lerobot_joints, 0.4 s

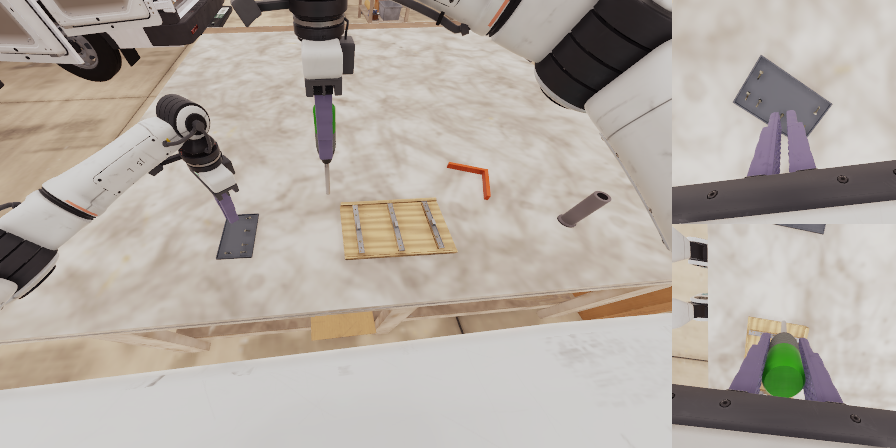R joints 101 10 -82 71 -83 103 -27, 505 -25 292, 0 0 -100, 100 -1 0, 37. L joints 63 32 -61 81 -115 103 -10, 519 229 85, -6 6 -100, 77 64 0, 9. Torso joints 358. Base. Camera 142 -7 556, 56 -6 -82, -11 -99 0
{"right_j1.pos": 100.7, "right_j2.pos": 9.9, "right_j3.pos": -81.9, "right_j4.pos": 71.0, "right_j5.pos": -83.2, "right_j6.pos": 102.9, "right_j7.pos": -26.5, "right_grip.pos": 29, "left_j1.pos": 62.8, "left_j2.pos": 32.5, "left_j3.pos": -61.4, "left_j4.pos": 80.7, "left_j5.pos": -115.4, "left_j6.pos": 103.4, "left_j7.pos": -9.5, "left_grip.pos": 7, "t1.pos": 358.1, "forward.pos": 0.0, "left.pos": 0.0, "turn_left.pos": 0.0}

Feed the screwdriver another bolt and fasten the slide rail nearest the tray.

{"right_j1.pos": 100.7, "right_j2.pos": 9.9, "right_j3.pos": -81.9, "right_j4.pos": 71.1, "right_j5.pos": -83.1, "right_j6.pos": 102.9, "right_j7.pos": -26.5, "right_grip.pos": 21, "left_j1.pos": 63.1, "left_j2.pos": 30.3, "left_j3.pos": -61.6, "left_j4.pos": 75.9, "left_j5.pos": -113.0, "left_j6.pos": 103.5, "left_j7.pos": 22.9, "left_grip.pos": 8, "t1.pos": 358.7, "forward.pos": -0.2, "left.pos": 0.0, "turn_left.pos": 0.0}
